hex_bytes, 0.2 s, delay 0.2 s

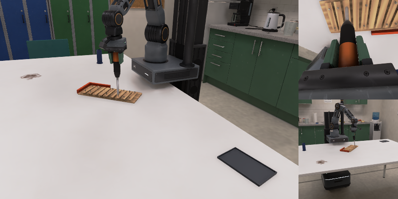R -145 274 1051, 6 100 5, -98 5 21, 33. Base. Camera 469, 1 41 91, 100 -3 0

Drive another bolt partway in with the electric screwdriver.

80180080F800800800FF9800800800
